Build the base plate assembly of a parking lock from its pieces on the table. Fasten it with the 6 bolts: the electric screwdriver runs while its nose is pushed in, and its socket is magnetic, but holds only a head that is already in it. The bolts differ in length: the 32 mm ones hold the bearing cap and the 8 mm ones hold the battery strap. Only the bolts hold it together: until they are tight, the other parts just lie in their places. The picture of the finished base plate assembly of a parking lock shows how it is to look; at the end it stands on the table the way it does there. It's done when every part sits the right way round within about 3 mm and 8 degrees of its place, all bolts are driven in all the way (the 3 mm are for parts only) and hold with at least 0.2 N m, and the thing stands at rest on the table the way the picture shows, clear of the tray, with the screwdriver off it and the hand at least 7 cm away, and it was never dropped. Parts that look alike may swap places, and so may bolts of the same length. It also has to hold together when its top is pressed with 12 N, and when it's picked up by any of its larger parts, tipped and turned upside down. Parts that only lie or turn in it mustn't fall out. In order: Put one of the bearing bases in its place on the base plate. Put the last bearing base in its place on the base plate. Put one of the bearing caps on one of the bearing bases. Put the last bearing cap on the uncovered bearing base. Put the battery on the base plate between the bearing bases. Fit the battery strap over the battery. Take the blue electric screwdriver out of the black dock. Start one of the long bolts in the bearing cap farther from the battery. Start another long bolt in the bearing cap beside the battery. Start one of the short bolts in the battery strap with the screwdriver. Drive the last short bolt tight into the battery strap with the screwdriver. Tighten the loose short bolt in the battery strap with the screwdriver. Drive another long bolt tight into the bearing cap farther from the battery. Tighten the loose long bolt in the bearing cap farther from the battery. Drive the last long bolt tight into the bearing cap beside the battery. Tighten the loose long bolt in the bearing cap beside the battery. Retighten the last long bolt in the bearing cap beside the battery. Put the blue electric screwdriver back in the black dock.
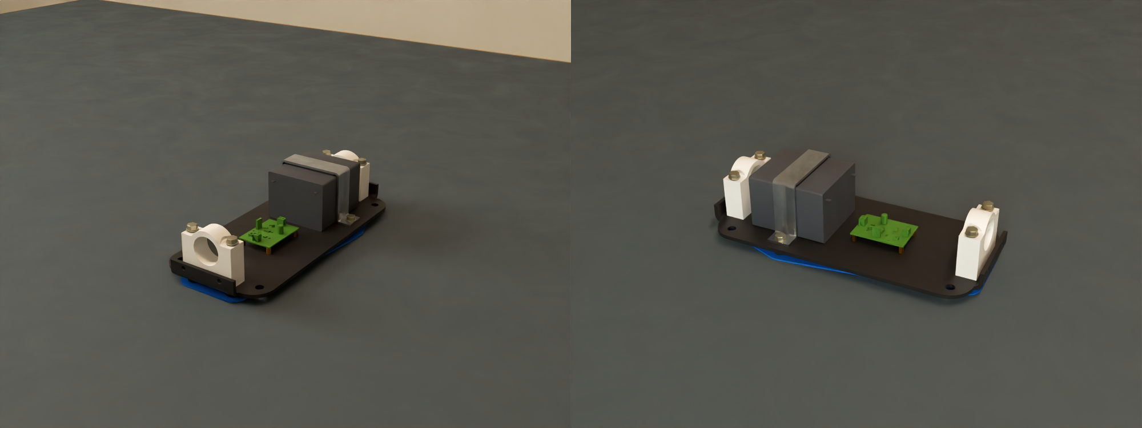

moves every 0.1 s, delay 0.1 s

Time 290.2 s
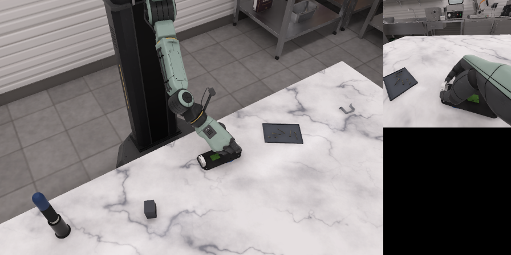C549 R540734435558578522539497408016t518532649i520581650m508553578r486551569e474649519

hold
Rt501508498
hold
hold
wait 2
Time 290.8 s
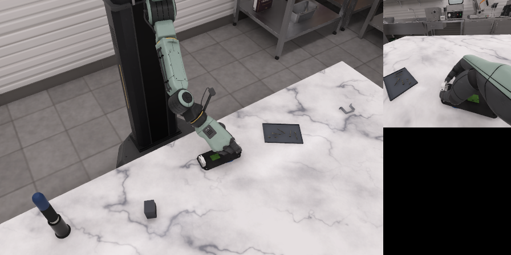C549 R540734435558578522539497408016t519532649i520581650m508553578r486551569e474649519

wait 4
Rt500508499
hold
hold
hold
Rt501508498
hold
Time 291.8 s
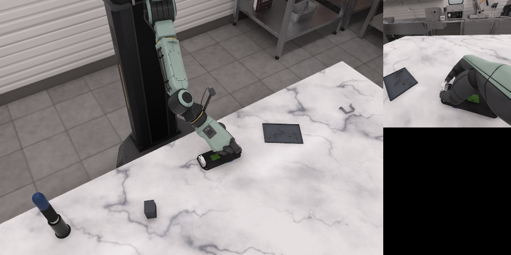C549 R540734435558578522539497408016t518532649i520581650m508553578r486551569e474649519

hold
hold
R499502500502500497500
R498505500505500493500
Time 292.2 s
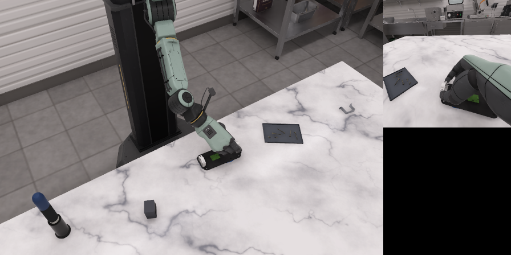C549 R540735435558578522539497408016t519532649i520581650m508553578r486551569e474649519

R498506499504500492500
R499505499
R500504500
R500503501i501493499
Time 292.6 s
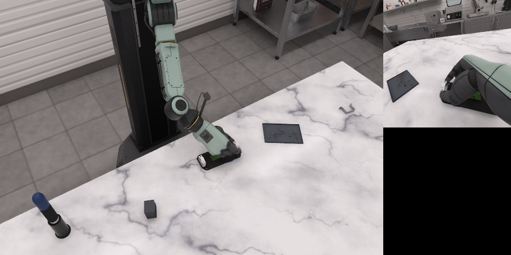C549 R539737434565572526539497408016t519532649i520581650m508553578r486551569e475649515

R500503501t500504499i500497499
Rt500499500i500500499
Ri500502500m500500501r500500501
Rt500497500i500502500
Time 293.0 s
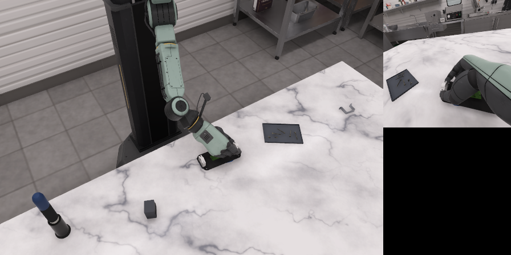C549 R539738435565572526539498408016t519532649i520581649m508553578r486551569e475649514

Rt500498500i500502500
Rt500496500i499503500m500500503r500499502
Rt500494500i499506500m500499506r500498506
Rt501495500m500500507r500499506
